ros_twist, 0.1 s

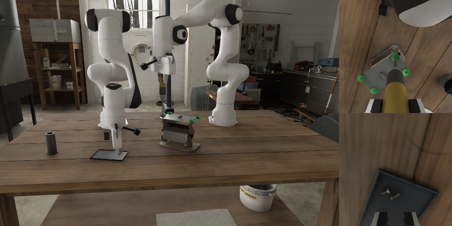R 494 -282 41, 0 0 -100, 98 17 0, 19. L 382 -67 330, 0 0 -100, -92 -38 0, 32. Camera 1491 -138 473, -96 9 -27, 9 100 1

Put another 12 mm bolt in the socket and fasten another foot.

right_twist: {linear: {x: 0.000, y: 0.000, z: 0.000}, angular: {x: 0.00, y: 0.00, z: 0.00}}
right_gripper: {position: 0.019}
left_twist: {linear: {x: 0.020, y: 0.002, z: 0.002}, angular: {x: 0.00, y: 0.00, z: 0.00}}
left_gripper: {position: 0.001}
